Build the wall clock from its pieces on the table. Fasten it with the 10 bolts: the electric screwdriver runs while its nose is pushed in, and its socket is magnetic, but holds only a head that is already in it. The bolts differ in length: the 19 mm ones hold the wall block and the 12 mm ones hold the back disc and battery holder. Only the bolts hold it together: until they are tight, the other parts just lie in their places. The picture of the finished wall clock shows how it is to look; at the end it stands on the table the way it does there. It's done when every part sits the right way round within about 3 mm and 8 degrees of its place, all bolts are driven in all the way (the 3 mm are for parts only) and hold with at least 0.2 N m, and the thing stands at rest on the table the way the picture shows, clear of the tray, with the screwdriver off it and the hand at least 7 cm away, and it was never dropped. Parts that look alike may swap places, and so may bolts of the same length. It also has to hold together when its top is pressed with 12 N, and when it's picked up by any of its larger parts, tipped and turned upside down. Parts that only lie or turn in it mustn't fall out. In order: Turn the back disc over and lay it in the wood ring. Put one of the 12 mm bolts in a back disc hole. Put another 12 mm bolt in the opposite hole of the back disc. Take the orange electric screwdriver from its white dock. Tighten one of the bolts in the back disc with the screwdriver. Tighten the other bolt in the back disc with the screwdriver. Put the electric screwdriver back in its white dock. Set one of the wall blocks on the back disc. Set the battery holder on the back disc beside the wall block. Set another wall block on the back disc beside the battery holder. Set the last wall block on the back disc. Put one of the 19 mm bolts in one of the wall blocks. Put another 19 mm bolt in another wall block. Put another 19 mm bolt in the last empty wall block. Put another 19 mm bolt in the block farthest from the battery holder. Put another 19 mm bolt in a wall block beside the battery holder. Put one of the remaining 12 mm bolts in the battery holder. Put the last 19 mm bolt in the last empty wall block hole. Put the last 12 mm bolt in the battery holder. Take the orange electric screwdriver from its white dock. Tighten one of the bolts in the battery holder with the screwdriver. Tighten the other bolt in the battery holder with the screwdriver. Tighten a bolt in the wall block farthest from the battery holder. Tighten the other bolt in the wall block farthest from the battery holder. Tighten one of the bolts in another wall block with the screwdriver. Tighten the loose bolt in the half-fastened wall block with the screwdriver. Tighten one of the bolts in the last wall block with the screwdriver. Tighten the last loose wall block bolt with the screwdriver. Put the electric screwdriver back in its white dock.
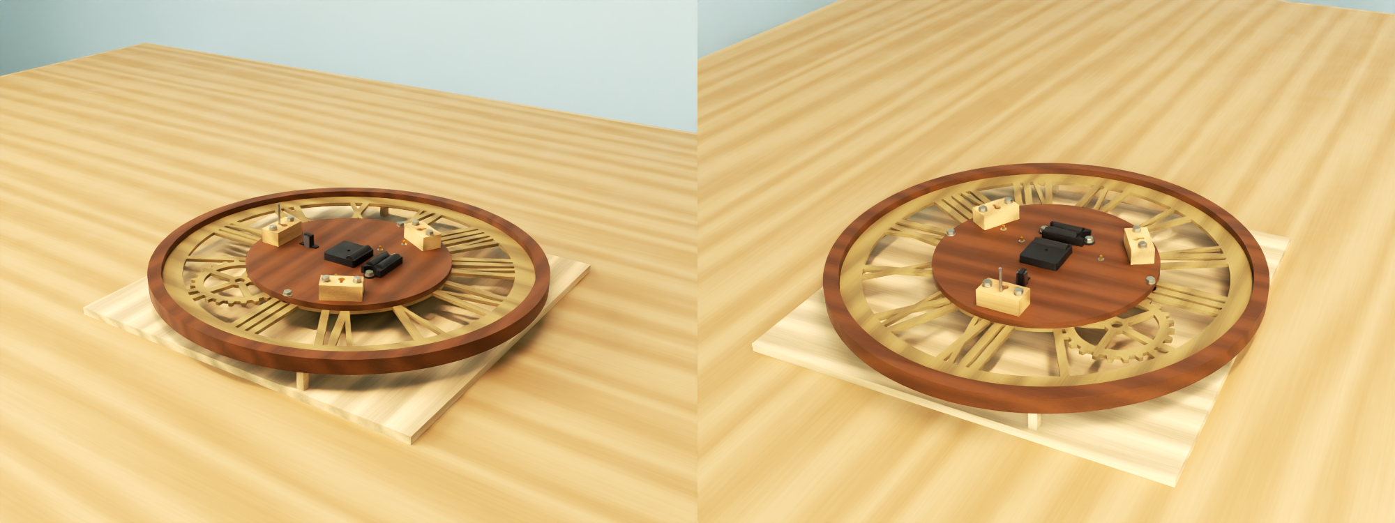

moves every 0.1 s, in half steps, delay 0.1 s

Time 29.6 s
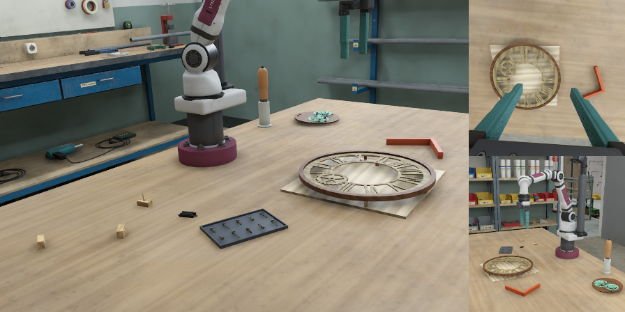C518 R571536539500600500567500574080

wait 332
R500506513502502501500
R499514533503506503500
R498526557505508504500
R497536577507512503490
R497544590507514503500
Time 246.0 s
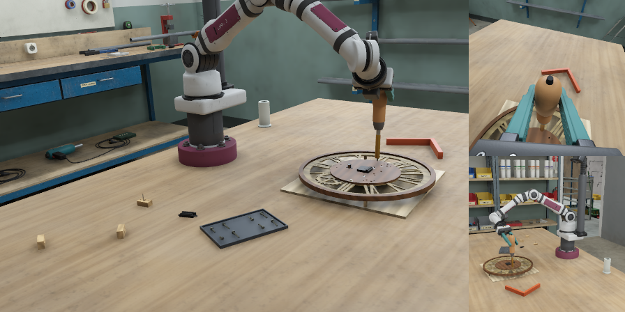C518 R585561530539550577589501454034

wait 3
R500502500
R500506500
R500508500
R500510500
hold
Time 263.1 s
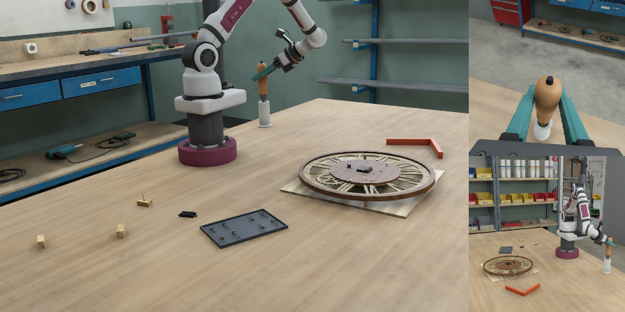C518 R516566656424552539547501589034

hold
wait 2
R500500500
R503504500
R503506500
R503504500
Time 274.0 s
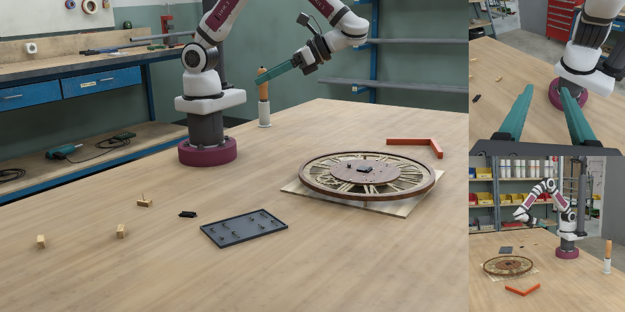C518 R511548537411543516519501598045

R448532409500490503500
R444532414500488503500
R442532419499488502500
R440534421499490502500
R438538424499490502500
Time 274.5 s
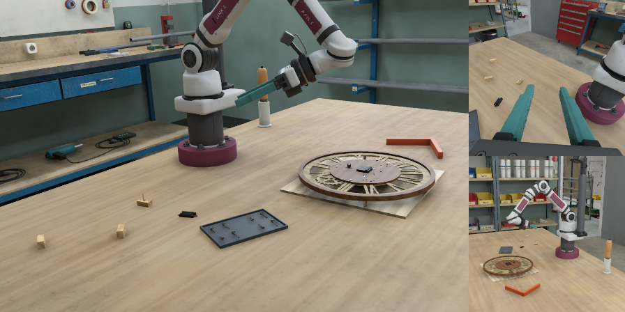C518 R497556515409541510512501599042

R435540424500490503503
R433542428500490503500
R434542429499490502500
R434542429500490500500
R433544430500490500503
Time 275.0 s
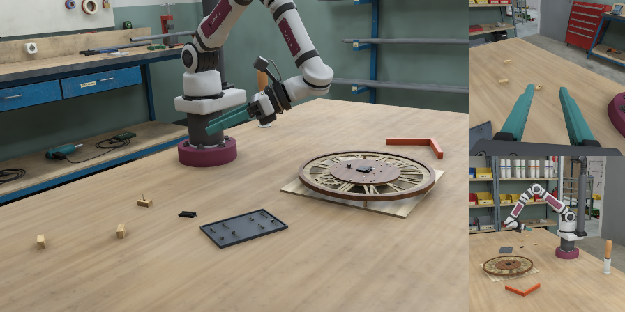C518 R480567496408538505506501600042

R429546432499490502503
R429546435499490502503
R429544438500490503495
R430546441500492503500
R428550442502492501500
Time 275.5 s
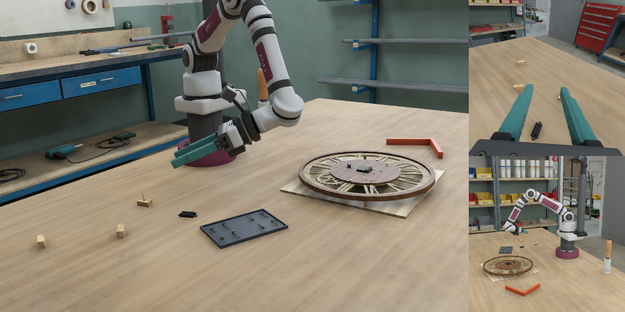C518 R462578479407537499499501600045

R430552443500490500500
R430554446499490502500
R434558452499492502500
R441560455500492500500
R455550464
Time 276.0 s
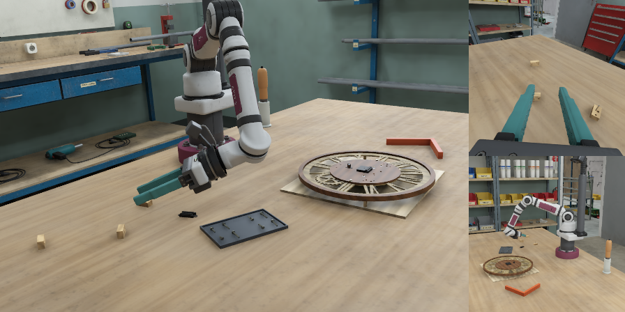C518 R444591465407535494494501600040

R469536475500494500500
R483520486
hold
hold
hold
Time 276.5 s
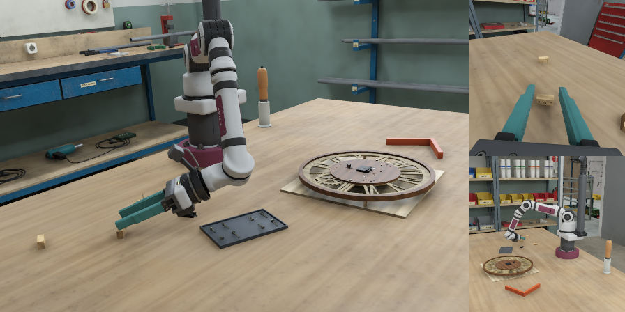C518 R437599459407535491491500600040

R500502500500500500500
hold
R500500500
hold
R501506498
R501518498
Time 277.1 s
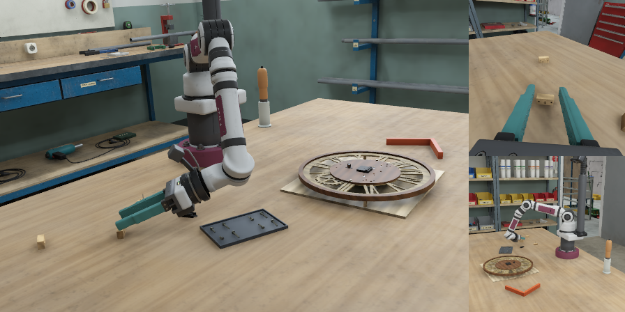C518 R437599459407535491491500600040

R501524498
R500526500
R500520500
hold
hold
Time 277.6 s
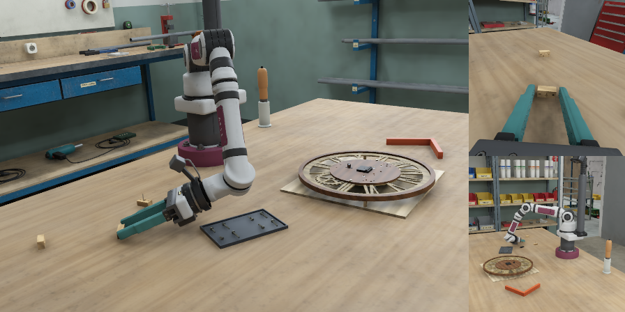C518 R437605459407535491491500600040

hold
hold
R499500502500500500460
hold
R500500500
hold
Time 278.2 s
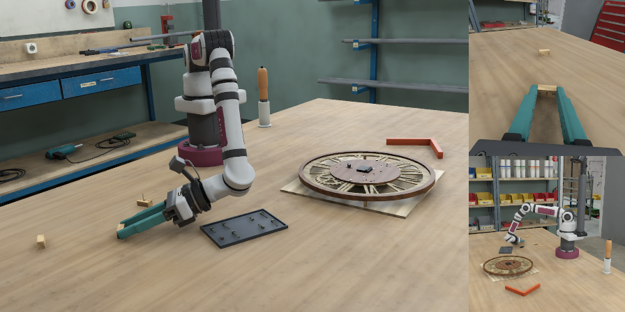C518 R437605459407535491491500600030

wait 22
R504492501501500498500
R510478503503498497500
R529468508508494491500
R556464514514488486500
R576466517521484481500
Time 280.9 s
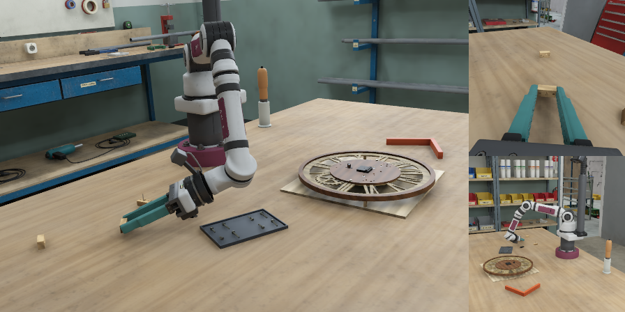C518 R440601460408538490488498599030

R586470521523482478500
R589474520524482476500
R592480520524480476500
R592482520523480475500
R589482520523482475500
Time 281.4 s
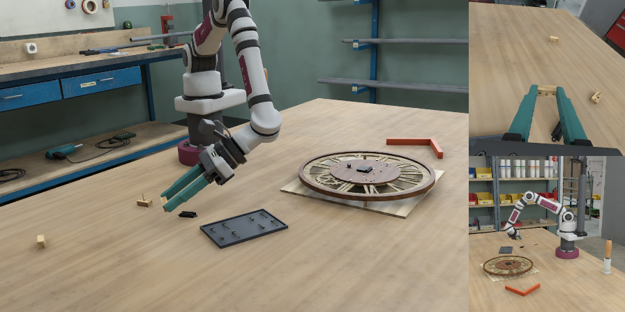C518 R462593465420557484470484594030

R587482519524482476500
R590484519524480476500
R592486520523480475500
R590488519523480475500
R589492520526480474500
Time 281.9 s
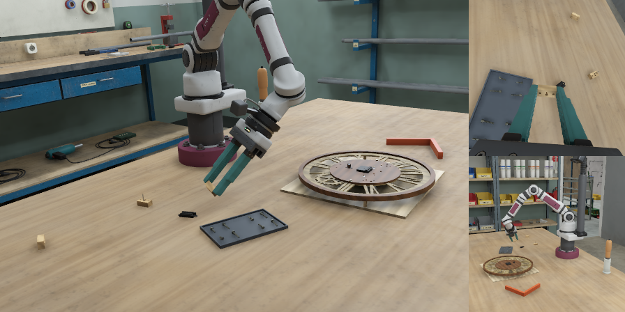C518 R485589470437576484449475582030

R590494522526480474500
R590496522524480473500
R589496523523480475500
R588498525523480475500
R591498524524480473500
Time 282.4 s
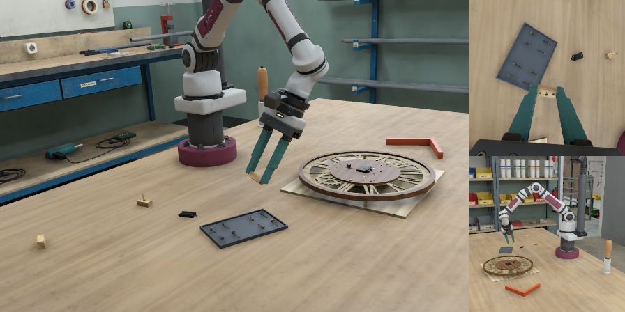C518 R508587476456590492430472565030

R591500524524480473500
R594502527524480473500
R592502526523480475500
R591502524523478475500
R591504524524478473500
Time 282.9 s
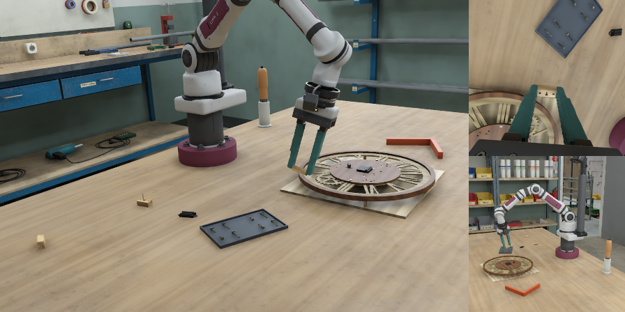C518 R532587482476597505414477546030

R592506526524480473500
R592510526524480473500
R592514526523480472500
R589516523521482474500
R583520521520482475500
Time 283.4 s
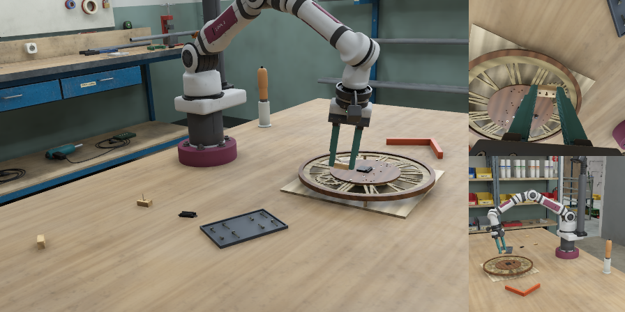C518 R555589489495597523404489525030

R566524517516486480500
R540528511510492488500
R519524505
hold
hold
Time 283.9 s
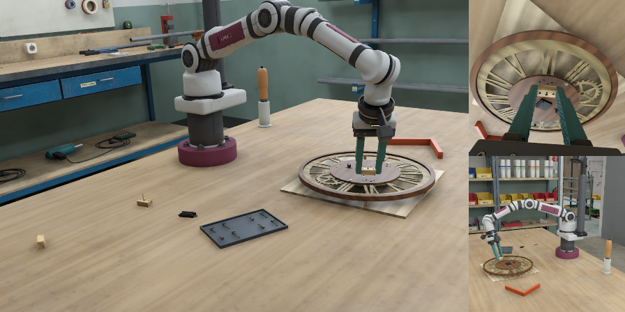C518 R569595493504594534401499514030

hold
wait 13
R500502500
R500506500
R500510500
R498510499
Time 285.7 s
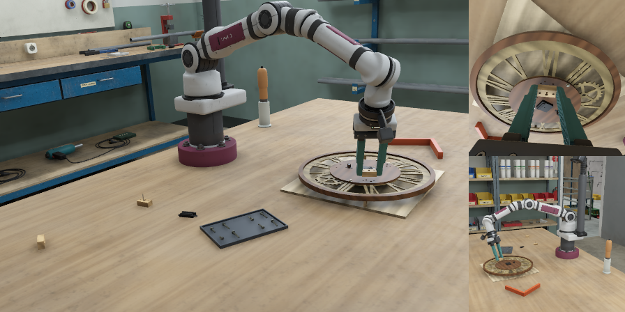C518 R569595493504594534401500514030

R498510499
R500510500
R500510500
R500508500
R500508500
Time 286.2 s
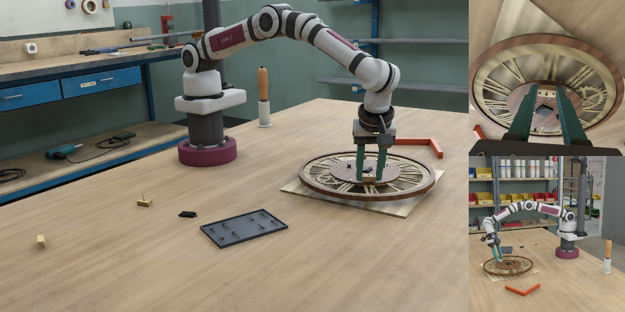C518 R569598493505594534401500514030

hold
R500508500500500500500
hold
hold
hold
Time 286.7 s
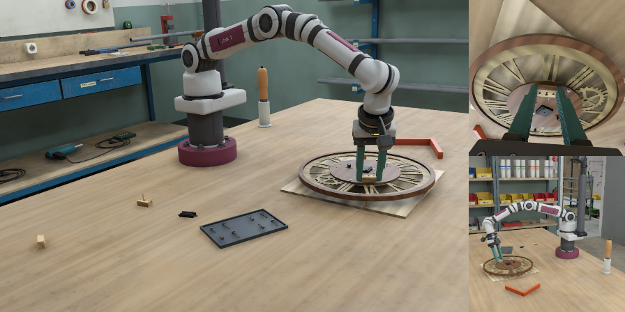C518 R569598493505594535401500514030

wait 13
R500508500500500500515
R500508500500500500508
hold
hold
hold
hold
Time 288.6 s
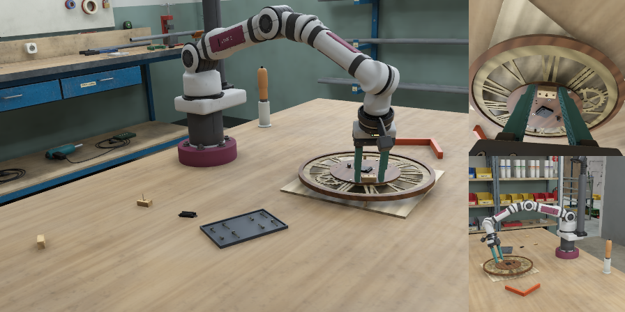C518 R569599493505594535401500514039

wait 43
R499496502
R499480502
R488462498497500500500
R461454494493502502500
R435456491492502504500
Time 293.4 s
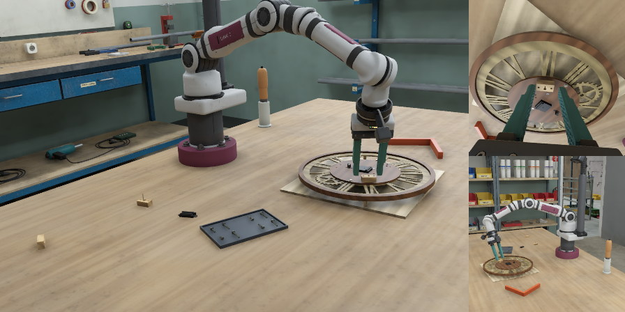C518 R567594492505594533401500514038

R416466489489504504500
R406478489489504504500
R402486488487504503500
R399490485486504504504
R396496486487504507500
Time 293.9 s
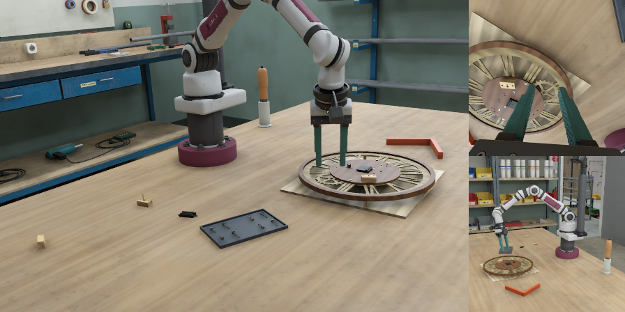C518 R545587489505597523402501518038

R396500486487504507500
R397502484488504506500
R400504484488504506500
R400508484486502504500
R399514485485504506500
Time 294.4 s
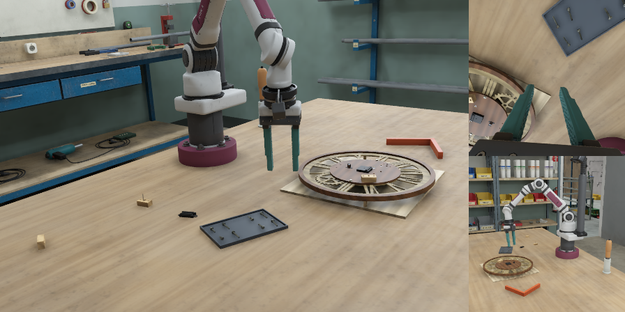C518 R519587486503599511403500522042

R400518484487504507503
R401522482488504506500
R401524482486504504500
R400528484485504506496
R403532483485504506500
